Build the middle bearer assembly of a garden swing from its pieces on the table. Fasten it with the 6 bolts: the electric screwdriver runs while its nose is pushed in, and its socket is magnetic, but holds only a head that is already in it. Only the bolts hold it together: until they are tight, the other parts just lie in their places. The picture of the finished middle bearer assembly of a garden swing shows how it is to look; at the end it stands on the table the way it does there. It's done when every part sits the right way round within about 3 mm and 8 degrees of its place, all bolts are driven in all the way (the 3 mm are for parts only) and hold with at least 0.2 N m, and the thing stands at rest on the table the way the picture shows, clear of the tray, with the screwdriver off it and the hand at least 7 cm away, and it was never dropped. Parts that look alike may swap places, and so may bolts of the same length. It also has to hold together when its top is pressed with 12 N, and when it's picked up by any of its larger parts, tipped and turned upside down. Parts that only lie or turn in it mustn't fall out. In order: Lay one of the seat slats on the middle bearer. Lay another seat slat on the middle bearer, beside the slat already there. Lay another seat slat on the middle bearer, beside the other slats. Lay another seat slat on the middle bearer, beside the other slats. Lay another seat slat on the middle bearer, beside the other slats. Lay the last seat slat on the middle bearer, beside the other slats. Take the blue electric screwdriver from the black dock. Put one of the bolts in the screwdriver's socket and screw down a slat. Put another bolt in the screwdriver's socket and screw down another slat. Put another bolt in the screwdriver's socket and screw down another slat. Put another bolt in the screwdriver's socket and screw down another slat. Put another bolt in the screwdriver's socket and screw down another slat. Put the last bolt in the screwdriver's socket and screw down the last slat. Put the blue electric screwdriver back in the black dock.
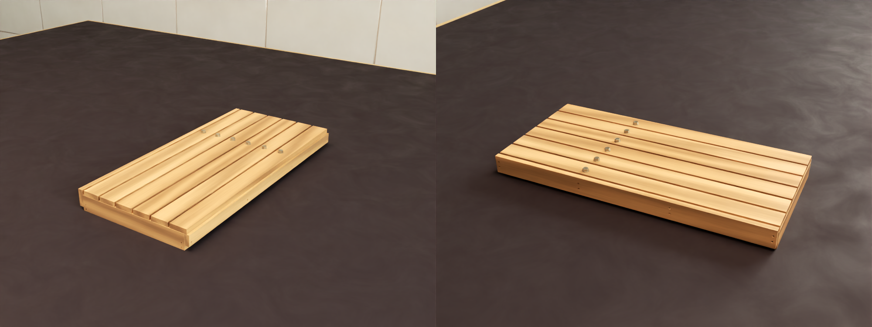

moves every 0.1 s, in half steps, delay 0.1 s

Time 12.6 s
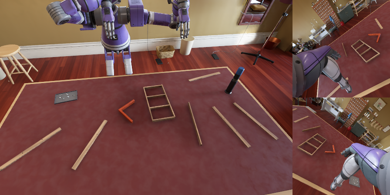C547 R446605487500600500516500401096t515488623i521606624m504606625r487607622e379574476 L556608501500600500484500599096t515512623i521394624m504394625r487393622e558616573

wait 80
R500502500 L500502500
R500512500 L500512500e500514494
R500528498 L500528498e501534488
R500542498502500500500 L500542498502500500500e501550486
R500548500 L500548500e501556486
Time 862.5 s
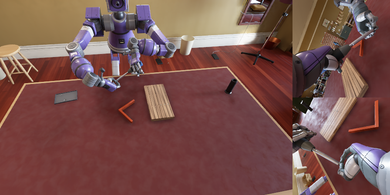C547 R448675452517535592563568462000t518541606i521553607m507545563r489543556e383632478 L489662459544582462517533593000t519432615i522426625m505457621r487439621e544649517

hold
Ri499494496
hold
hold
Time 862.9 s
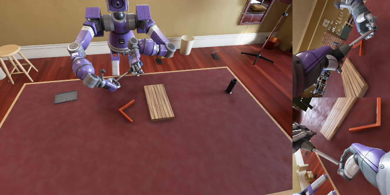C547 R448675453516534593563569464000t518540606i520553607m507545563r489543556e384632478 L489662459544582462517533593000t519432615i522426625m505457621r487439621e544649517

Rt500504498i500499501
R502500500t500503498m500499502r501499501
Rt500504498m500499503r501499502
R502500498t500505497i500498499
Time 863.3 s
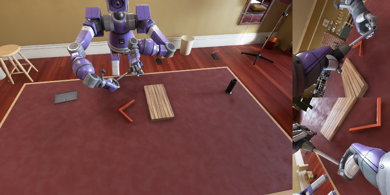C547 R448675452515534593563569464000t518540606i519552606m507545563r489543556e384632478 L489662459544582463518533593000t519432615i522426625m505457621r487439621e544649517

R500498498i501497499
Rt501505497i501496498m500501499r500500499
R500498502t501505497m500501498 L498498500
R500498506
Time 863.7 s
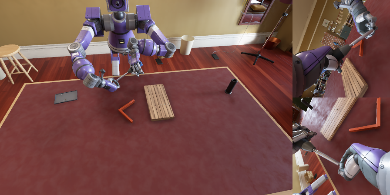C547 R448675452515534593563569464000t518541606i520552607m507544565r490542558e384632478 L489662459544582463517533593000t519432615i522426625m505457621r487439621e544649517

R500500506m500500498r500501499
R502500504
R504502502
R504502500498502500500
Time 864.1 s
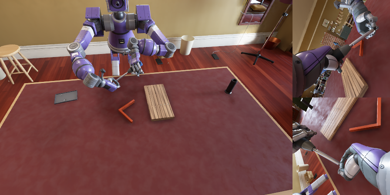C547 R448675453515534593563569464000t518541606i520552607m507545563r490543556e383633478 L489662459544582462518533593000t519432615i522426625m505457621r487439621e544649517

R504502498494504498500
R500498498488508495500
R498496500479512494500
R498496502475516494500
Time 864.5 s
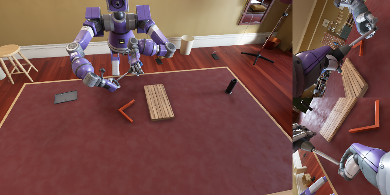C547 R448676452519538590563566459000t518541606i520552607m507545563r490543556e380633479 L489662459544582463517533593000t519432615i522426625m505457621r487439621e544649517

R498498502473518492500e434490523
R496498500473518490500
R496498500473518490500
R498498502475518492500
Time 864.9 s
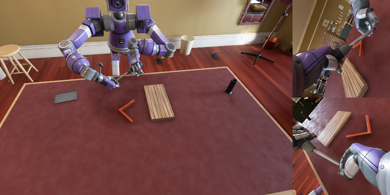C547 R448675452533554578560552439000t518541606i520552607m507545563r490543556e366631484 L489662459544581463518533593000t519432615i522426625m505457621r487439621e543649517

R500500500504498502500
R500500498516488505500
R504500498 Lt503475480
hold
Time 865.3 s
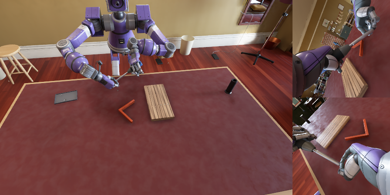C547 R448675452535556575560549436000t518541606i520552607m507545563r490543556e364631485 L489662459544581463517533593000t519432615i522426625m505457621r487439621e543649517

hold
hold
hold
hold
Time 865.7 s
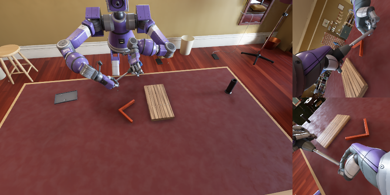C547 R448675452534555576560549437000t518541606i520552607m507545563r490543556e365631484 L489662459544581463518533593000t519432615i522426625m505457621r487439621e543649517

Rm500500501
Rt500500499i499501500m500499505r500498504
Rt500496500i499505501m500498508r500497507
Rt500494501i499507501m500499506r500499507
Rr500499506
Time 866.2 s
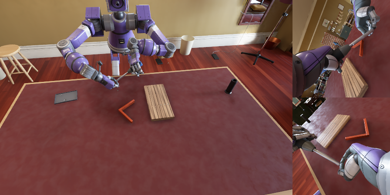C547 R448675452534555576560549437000t518539605i519555607m507543569r490541562e365631484 L489662459544581463518533593000t519432615i522426625m505457621r487439621e543649517

Rm500500502
R496502498m500500502
R488508497m500500502
R484512497500502500500m499500502
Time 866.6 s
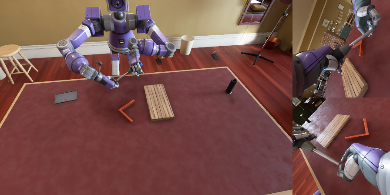C547 R448676452534555576560549437001t517535607i519559608m507543572r490540566e365631484 L489662459544581463517533593000t519432615i522426625m505457621r487439621e543649517

R486510499m499500502
R490508499
hold
hold
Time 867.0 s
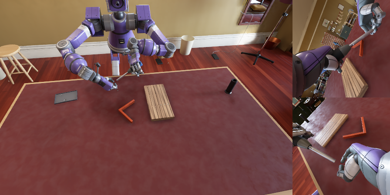C547 R445678451535555576559549436001t517535607i519559608m506543574r490540566e363632485 L489662459544581463518533593000t519432615i522426625m505457621r487439621e543649517

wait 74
L506496498500504502500
L516490493500508502500
L531484484502514502500
L544476475502520502500
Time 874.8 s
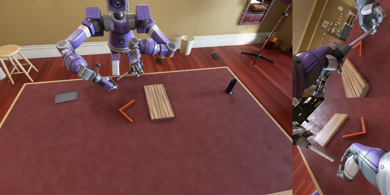C547 R445678451535555576559549436001t517535607i519559608m506543574r490540566e363633486 L490662458543582461520533592000t519432615i522426625m505457621r487439621e546648518

L552472474502522502500
L554472474502522502500
L544476477502520502500
L529484486500514502500
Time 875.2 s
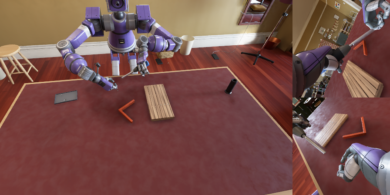C547 R445678451535555576559549436001t517535607i519559608m506543574r490540566e363633486 L501657452537582457535531589000t519432615i522426625m505457621r487439621e557641528

L516490493
L506496498500502502500
L500498500
Rt500499500i500501500 L500498500
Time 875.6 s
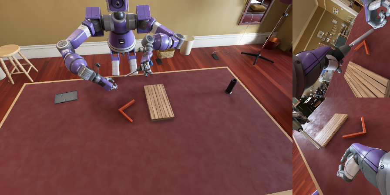C547 R445678451535555576559549436001t517535607i519559608m506543574r490540566e363633486 L505655450533583455540531586000t519432615i522426625m505457621r487439621e561638533

R500502500494498500500
R498504498484496501500
R498506498476492502500
R498508498470490500500
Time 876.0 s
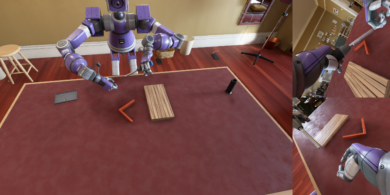C547 R445679451534560573560546435002t517535607i519560608m506543574r490540566e362632486 L505655450533583455540531586000t519432615i522426625m505457621r487439621e561638533

R498512498466488503500
R498512498468488502500e484490507
R498510500468488502500
R500510500468488504500
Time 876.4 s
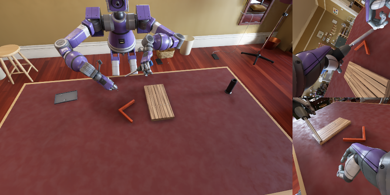C547 R444682450527576559566531431002t517534607i519560608m506543574r490540566e359631487 L505655450533583455540531586000t519432615i522426625m505457621r487439621e561638533

R500512500468486506500
R500514500468486506500
R500514500468486506500
R500514500470486506500
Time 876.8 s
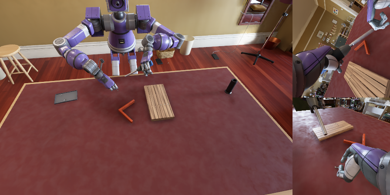C547 R444685449518589541572517432002t517534607i519560608m506543574r490540566e357630489 L505655450533583455540531586000t519432615i522426625m505457621r487439621e561638533

R500514500471484508500
R498514500471484510500
R498514500471484510500
R498512498471484510500e496494500
